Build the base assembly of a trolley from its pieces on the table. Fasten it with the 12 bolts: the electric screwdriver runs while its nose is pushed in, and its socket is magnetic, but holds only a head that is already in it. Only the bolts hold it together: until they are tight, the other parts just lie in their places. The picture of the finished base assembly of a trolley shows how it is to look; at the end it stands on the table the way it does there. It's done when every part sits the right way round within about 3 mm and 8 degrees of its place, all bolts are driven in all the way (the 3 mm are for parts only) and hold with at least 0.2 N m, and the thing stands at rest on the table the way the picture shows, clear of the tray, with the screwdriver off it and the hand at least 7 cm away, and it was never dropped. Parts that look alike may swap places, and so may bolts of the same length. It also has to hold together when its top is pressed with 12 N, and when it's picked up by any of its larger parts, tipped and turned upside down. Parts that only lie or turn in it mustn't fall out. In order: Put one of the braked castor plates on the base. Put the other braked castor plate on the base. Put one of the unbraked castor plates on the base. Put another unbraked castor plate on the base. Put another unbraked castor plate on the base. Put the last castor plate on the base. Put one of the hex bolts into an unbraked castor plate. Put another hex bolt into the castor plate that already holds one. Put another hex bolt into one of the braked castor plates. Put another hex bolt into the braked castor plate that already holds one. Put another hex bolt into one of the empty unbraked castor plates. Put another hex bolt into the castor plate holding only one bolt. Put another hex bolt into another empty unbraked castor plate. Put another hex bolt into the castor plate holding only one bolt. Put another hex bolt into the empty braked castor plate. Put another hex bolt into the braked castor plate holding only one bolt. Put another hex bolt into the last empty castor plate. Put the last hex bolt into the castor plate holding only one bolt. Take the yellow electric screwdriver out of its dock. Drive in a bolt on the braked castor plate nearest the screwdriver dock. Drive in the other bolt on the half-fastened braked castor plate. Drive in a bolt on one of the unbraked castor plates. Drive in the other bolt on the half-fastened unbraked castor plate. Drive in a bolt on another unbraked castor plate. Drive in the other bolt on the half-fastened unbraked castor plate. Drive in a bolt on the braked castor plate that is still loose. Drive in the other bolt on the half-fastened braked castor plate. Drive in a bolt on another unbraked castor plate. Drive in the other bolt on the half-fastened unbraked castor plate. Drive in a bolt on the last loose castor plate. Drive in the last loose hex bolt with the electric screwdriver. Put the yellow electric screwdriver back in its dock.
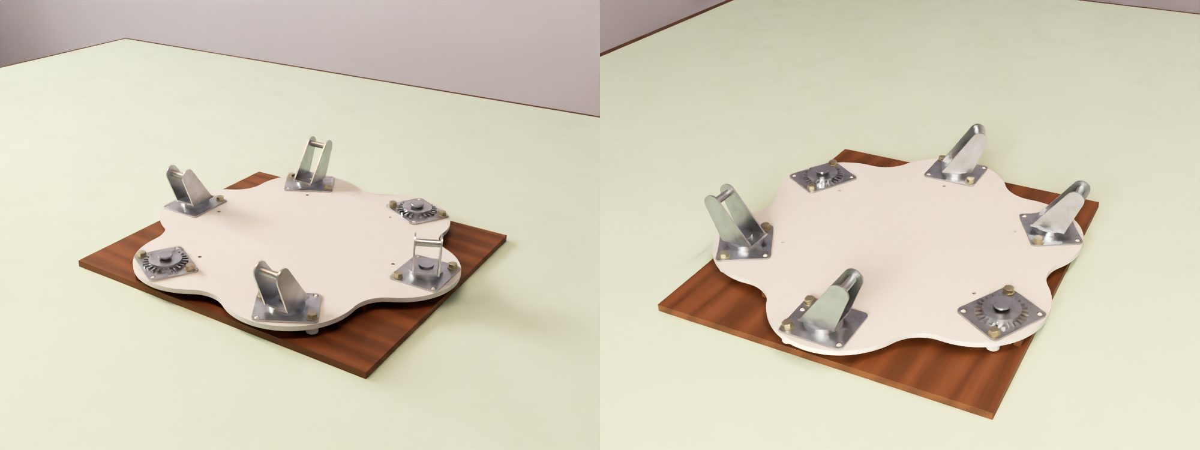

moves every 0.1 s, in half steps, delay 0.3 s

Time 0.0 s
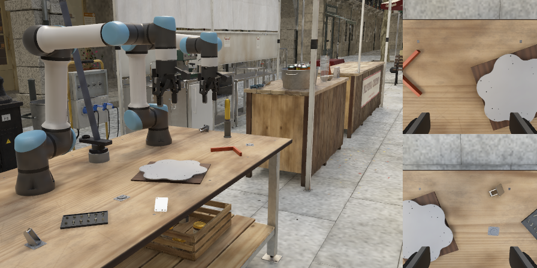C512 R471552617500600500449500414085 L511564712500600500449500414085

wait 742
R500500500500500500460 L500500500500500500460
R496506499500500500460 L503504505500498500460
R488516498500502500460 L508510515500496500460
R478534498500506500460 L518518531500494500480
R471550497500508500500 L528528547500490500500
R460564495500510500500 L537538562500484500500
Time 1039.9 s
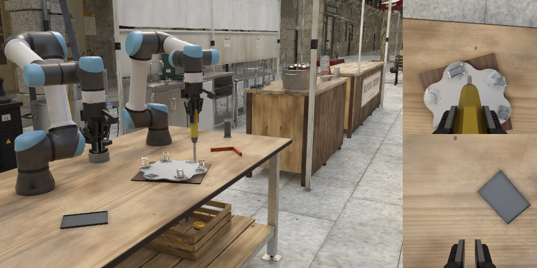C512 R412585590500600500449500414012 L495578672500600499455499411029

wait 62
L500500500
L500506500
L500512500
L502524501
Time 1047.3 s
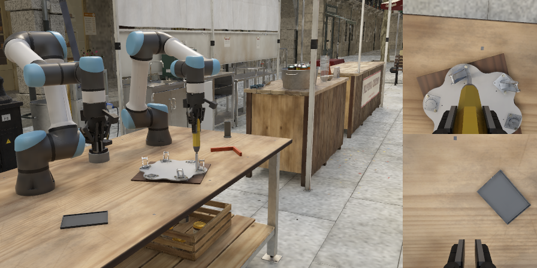C512 R412585590499600500449499414012 L496589674500600499455499411029

L499512502
L499512502
hold
L500514500
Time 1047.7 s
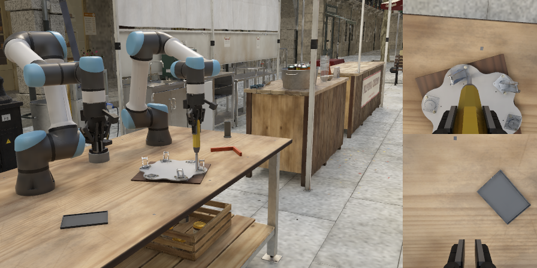C512 R412585590499600500449499414012 L496590674500600498455499411029

hold
hold
hold
L500508500
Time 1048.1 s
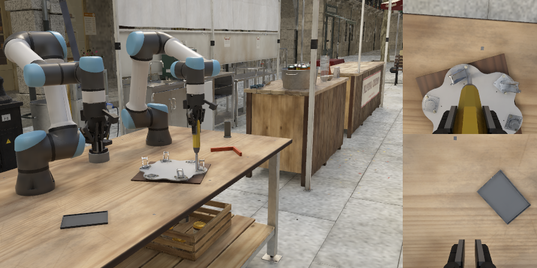C512 R412585590499600500449499414012 L496590674500600499455500411029

hold
L500508503
hold
hold
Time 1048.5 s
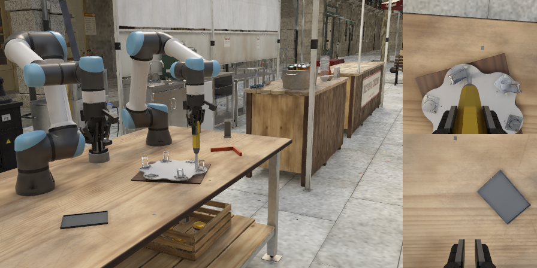C512 R412585590499600500449499414012 L496590674500600499455500411029

L500508500
hold
hold
L500508500
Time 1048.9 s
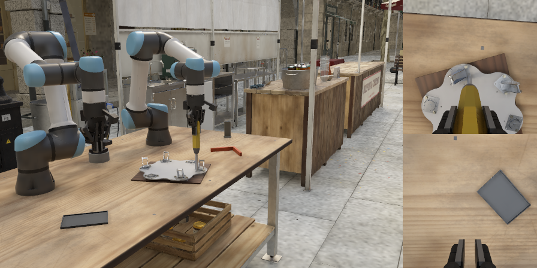C512 R412585590499600500449499414012 L496591674500600499455499411029

hold
hold
L499508502
hold
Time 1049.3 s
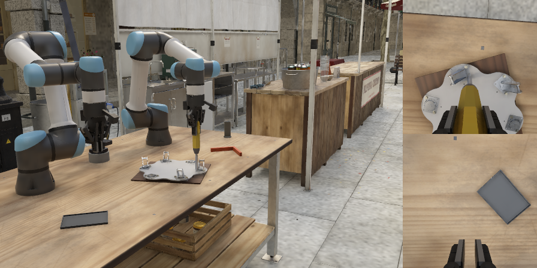C512 R412585590499600500449499414012 L496591674500600499455499411029

L500508500
hold
hold
L500508500
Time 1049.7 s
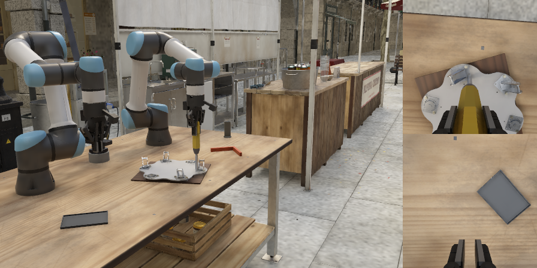C512 R412585590499600500449499414012 L496591674500600499455499411029

hold
hold
hold
hold
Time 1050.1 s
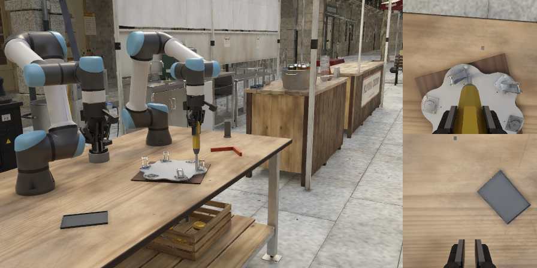C512 R412585590499600500449499414012 L496591674500600499455499411029

hold
hold
hold
hold
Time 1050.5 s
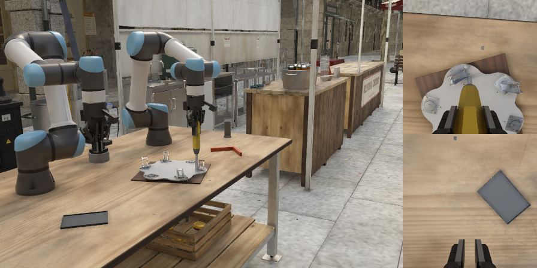C512 R412585590499600500449499414012 L496591674500600499455499411029

hold
hold
hold
hold
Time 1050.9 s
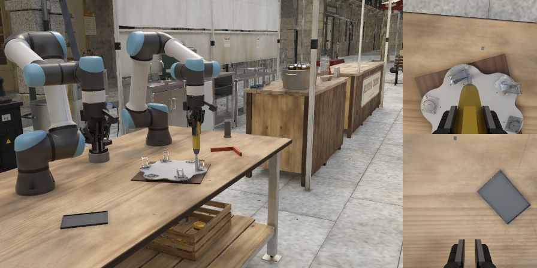C512 R412585590499600500449499414012 L496591674500600499456499410029

hold
hold
hold
hold
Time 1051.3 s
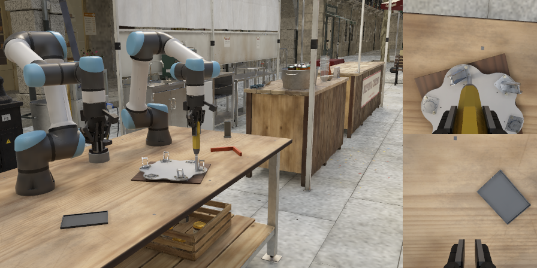C512 R412585590499600500449499414012 L496591674500600499455499411029

hold
hold
L500504500
L499498502
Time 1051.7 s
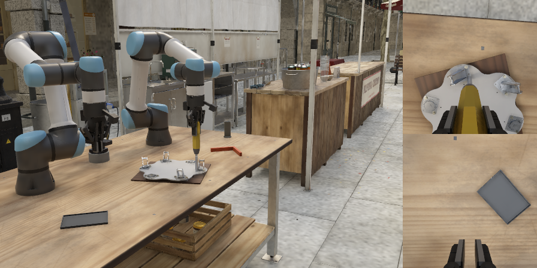C512 R412585590499600500449499414012 L496591674500600499455499411029

L499492502
L499484502
L502466501
L507450501
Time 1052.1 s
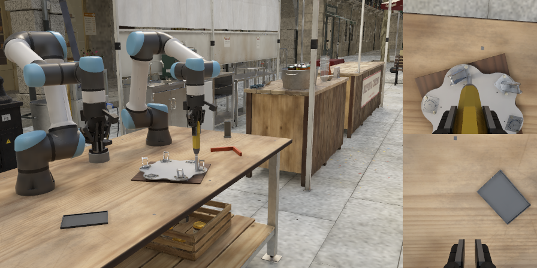C512 R412585590499600500449499414012 L496591674500600499455499411029

L515448497
L524454494
L526472493
L526488493
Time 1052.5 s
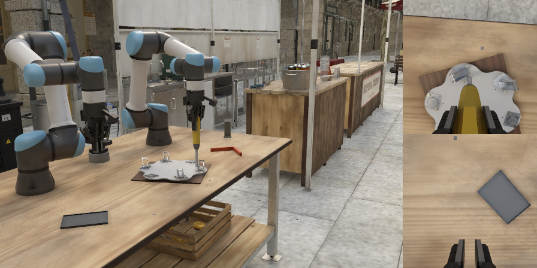C512 R412585590499600500449499414012 L496585674500600499455499411029

L519498495
L511502499
hold
hold
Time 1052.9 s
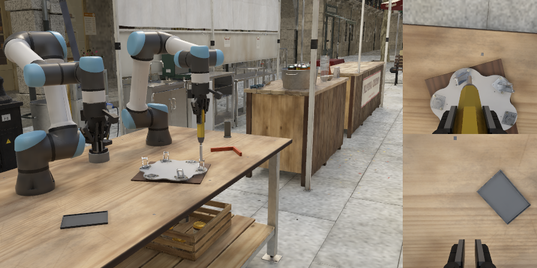C512 R412585590499600500449499414012 L502578673500600499455499411029

hold
hold
hold
hold
hold
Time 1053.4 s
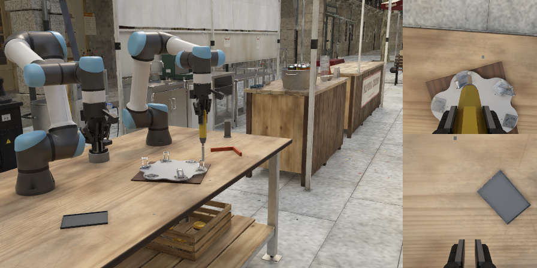C512 R412585590499600500449499414012 L503579673500600499455499411029

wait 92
L501502498
L501510498
L501524498
L500534500
L502536501
L502526501
L503516500
